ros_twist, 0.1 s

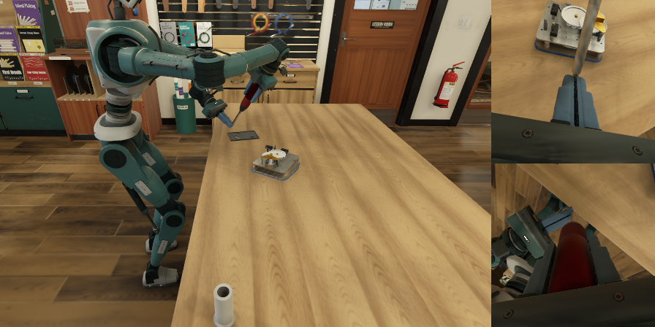R 481 -186 285, -38 37 -85, 43 -74 -51, 36. L 411 -118 144, 58 -58 -57, -70 -71 0, 2. Base. Camera 204 -1240 605, 21 84 -50, 97 -23 1

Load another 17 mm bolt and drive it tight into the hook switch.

right_twist: {linear: {x: 0.000, y: 0.000, z: 0.000}, angular: {x: 0.00, y: 0.00, z: 0.00}}
right_gripper: {position: 0.000}
left_twist: {linear: {x: 0.006, y: -0.007, z: 0.018}, angular: {x: 0.00, y: 0.00, z: 0.00}}
left_gripper: {position: 0.000}
cmd_vel: {linear: {x: 0.000, y: 0.000}, angular: {z: 0.00}}
